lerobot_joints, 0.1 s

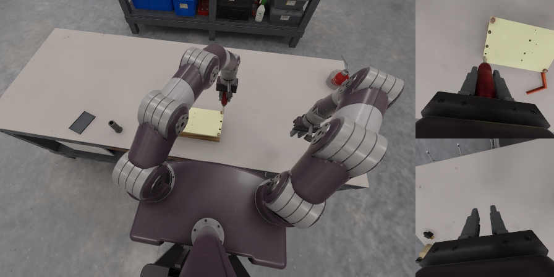R joints 27 43 36 79 0 23 -27, 427 -370 214, -1 1 -100, 0 100 1, 27. L joints -20 57 20 54 1 50 19, 548 7 268, -3 0 -100, 0 100 0, 34. Torso joints 896. Base. Camera 4 7 988, 39 6 -92, 16 -99 0
{"right_j1.pos": 26.7, "right_j2.pos": 42.5, "right_j3.pos": 35.6, "right_j4.pos": 79.1, "right_j5.pos": 0.4, "right_j6.pos": 22.6, "right_j7.pos": -27.3, "right_grip.pos": 28, "left_j1.pos": -20.2, "left_j2.pos": 57.3, "left_j3.pos": 19.9, "left_j4.pos": 54.4, "left_j5.pos": 0.8, "left_j6.pos": 49.5, "left_j7.pos": 19.4, "left_grip.pos": 36, "t1.pos": 896.5, "forward.pos": 0.0, "left.pos": 0.0, "turn_left.pos": 0.0}

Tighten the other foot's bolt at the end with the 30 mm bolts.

{"right_j1.pos": 26.8, "right_j2.pos": 42.5, "right_j3.pos": 35.6, "right_j4.pos": 79.1, "right_j5.pos": 0.5, "right_j6.pos": 22.6, "right_j7.pos": -27.4, "right_grip.pos": 28, "left_j1.pos": -19.1, "left_j2.pos": 62.0, "left_j3.pos": 16.4, "left_j4.pos": 49.0, "left_j5.pos": 0.5, "left_j6.pos": 53.1, "left_j7.pos": 18.7, "left_grip.pos": 25, "t1.pos": 896.7, "forward.pos": 0.0, "left.pos": 0.0, "turn_left.pos": 0.0}
